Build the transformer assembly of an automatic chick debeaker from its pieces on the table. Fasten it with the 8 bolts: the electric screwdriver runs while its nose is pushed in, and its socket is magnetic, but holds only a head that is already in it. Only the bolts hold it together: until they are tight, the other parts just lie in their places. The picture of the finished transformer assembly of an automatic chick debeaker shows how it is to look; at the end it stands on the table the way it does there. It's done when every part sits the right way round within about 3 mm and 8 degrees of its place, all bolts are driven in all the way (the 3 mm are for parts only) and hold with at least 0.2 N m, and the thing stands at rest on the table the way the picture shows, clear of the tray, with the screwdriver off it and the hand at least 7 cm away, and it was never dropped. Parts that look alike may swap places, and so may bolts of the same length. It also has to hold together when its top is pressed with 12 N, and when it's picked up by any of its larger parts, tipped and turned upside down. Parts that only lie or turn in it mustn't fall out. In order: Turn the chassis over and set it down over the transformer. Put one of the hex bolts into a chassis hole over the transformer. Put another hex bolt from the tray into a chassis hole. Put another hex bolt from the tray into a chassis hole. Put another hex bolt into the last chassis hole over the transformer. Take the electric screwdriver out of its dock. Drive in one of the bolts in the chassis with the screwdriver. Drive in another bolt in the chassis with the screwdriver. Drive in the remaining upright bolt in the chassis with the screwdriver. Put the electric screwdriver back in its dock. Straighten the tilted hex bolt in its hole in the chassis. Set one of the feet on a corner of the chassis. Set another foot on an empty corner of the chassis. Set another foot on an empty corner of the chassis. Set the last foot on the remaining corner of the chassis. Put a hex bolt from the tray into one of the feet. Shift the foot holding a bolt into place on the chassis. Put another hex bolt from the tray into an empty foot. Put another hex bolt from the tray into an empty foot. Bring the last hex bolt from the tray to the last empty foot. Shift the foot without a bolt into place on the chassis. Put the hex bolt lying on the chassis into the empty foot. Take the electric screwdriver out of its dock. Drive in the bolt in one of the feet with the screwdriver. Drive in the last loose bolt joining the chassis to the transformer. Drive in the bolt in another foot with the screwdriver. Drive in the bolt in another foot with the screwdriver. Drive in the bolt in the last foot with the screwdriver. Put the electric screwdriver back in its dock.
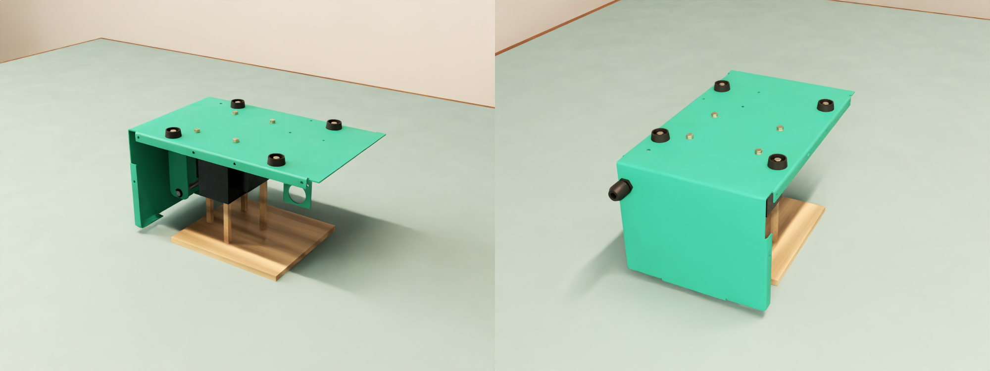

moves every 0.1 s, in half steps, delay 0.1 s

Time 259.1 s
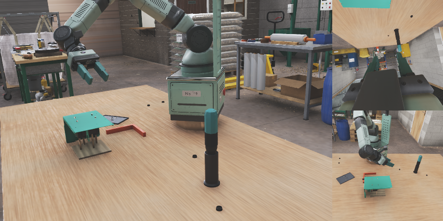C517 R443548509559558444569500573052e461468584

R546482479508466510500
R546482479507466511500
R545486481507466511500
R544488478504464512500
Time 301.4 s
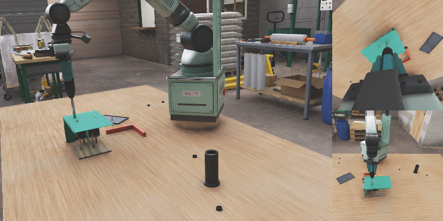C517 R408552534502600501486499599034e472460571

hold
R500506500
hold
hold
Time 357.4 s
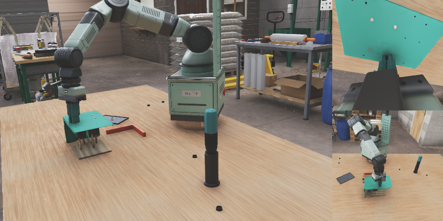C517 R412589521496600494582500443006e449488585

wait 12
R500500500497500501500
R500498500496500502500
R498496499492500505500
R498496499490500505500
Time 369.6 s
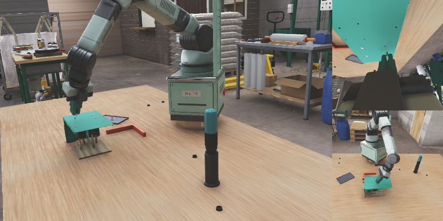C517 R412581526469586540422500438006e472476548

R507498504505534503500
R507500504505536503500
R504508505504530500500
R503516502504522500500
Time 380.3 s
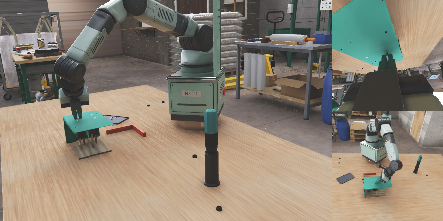C517 R414585528485583553404501471006e468487543

R498502499503500488500
R498500499505500489500
hold
hold
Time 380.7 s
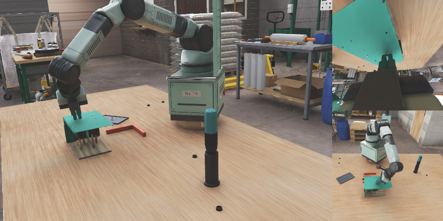C517 R413585527491582556405509471006e466491543

hold
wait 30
R500502500
R500506500504500500500
R500508500
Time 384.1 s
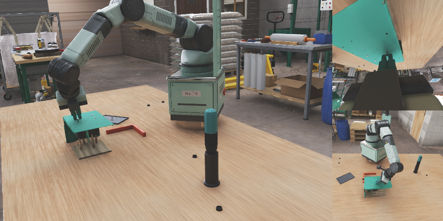C517 R414586527491582557405510472006e466492543

R500506500
R500504500
R500504500
hold
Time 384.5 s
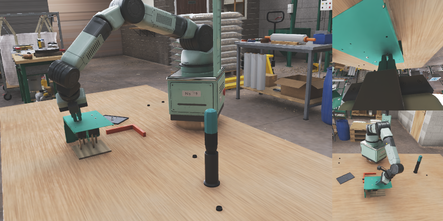C517 R414587527491581558405510472006e466494541

hold
hold
hold
hold
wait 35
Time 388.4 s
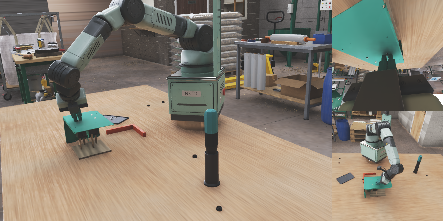C517 R414587527491581558405510472006e466494541

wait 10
R500502500500500500509
hold
hold
R500502500500500500509
R500502500500500500514
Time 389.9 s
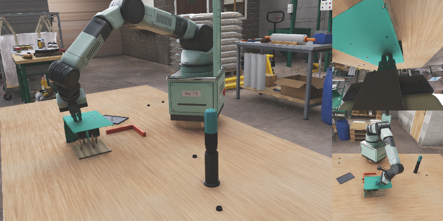C517 R414587527491581558405510472006e466494541

R500502500500500500506
R496504500499500502497
hold
hold
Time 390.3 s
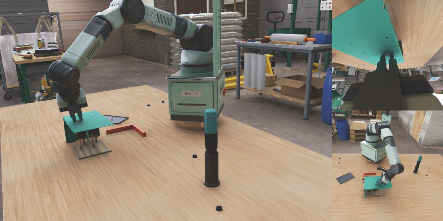C517 R414587527491581558405510472013e466494541

R497500501498500499497
R499496502500500500506
R499494502
hold
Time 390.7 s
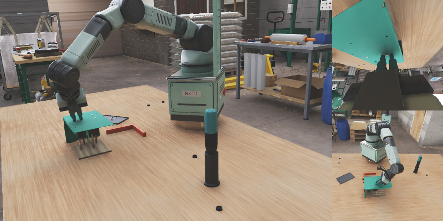C517 R414586527491581558405510472012e466494542

hold
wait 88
R500498500
R500488500
R500474500
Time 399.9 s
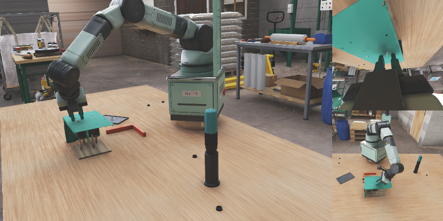C517 R414585527491581558405510472021e467493542

R503458499498498499500
R512444496497496498503
R538442488494490498500
R566450482489482498500
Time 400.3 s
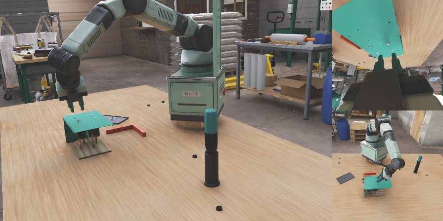C517 R416576527490582556405510469024e468486543

R587472479485478498500
R598494476484476495500
R604502473484474492500
R605502472484474492500
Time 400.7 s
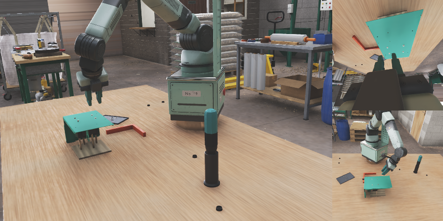C517 R435571522484588545413508452024e479469547

R602502472484474492500
R604500473485472490500
R604502473485474490500
R602504472485474490500
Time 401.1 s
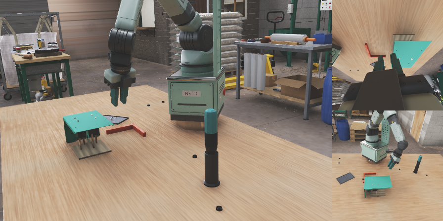C517 R458571516481594530425506434024e488459551

R601508474486474489500
R603512475487474487500
R603520475489474488500
R600528476489476488500
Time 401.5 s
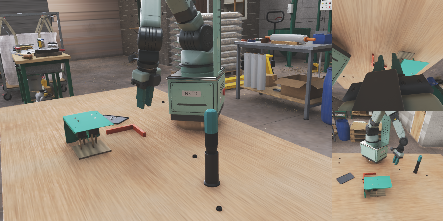C517 R483574510485598515442504419024e497453551

R598542476490476486500
R591552479491478487500
R587562482491478487500
R583568481491480487500
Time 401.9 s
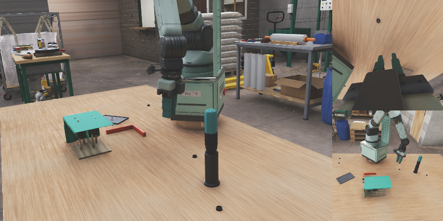C517 R503585505492599506457502410024e500457543

R574576483493482489500
R563580486494484491500
R554586489495486492500
R539582491496490495500
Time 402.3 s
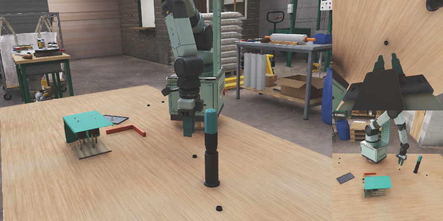C517 R518603502499600502469501405024e506469529

R520570494
R508554498498498499500
R502536501
R500526500
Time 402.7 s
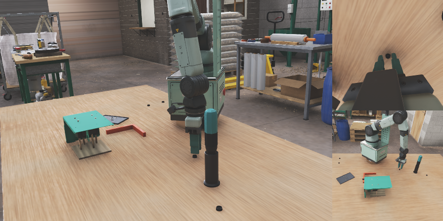C517 R521615501500600501471501404024e511477522

hold
R500504500
R500500500
hold
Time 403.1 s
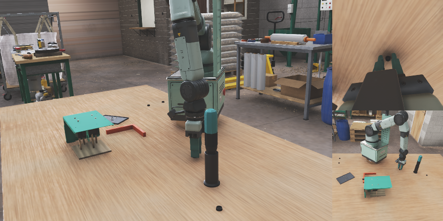C517 R521617501500600500471500404024e513480520

Re486502503
hold
hold
hold
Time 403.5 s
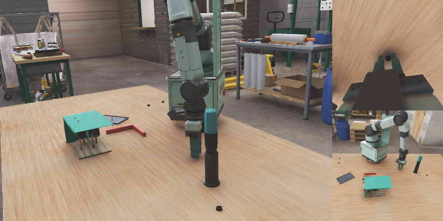C517 R521617501500600500471500404024e511480520

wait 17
R500502500
R500504500
R500506500
R500506500
R500504500
